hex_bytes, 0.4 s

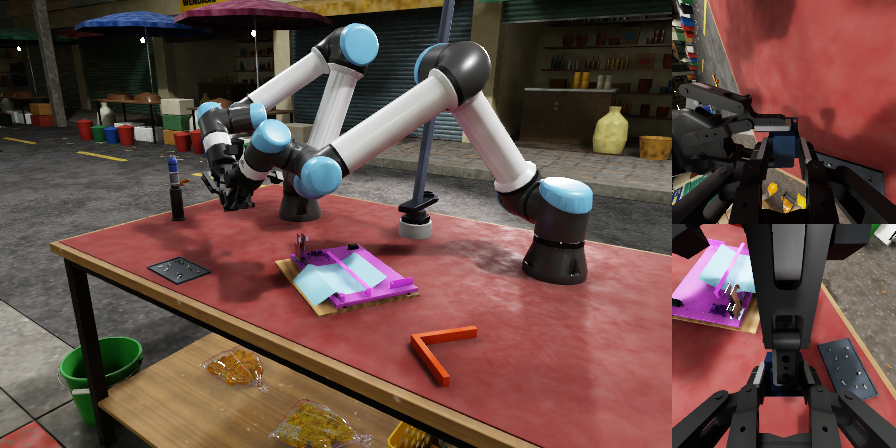R -281 318 1210, 31 74 -59, -83 -8 -54, 36. L -265 313 1184, -46 66 60, 31 75 -59, 32. Camera 482, 0 31 95, 100 0 0

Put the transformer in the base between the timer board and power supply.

800800800800800800662800800800800800800BEC
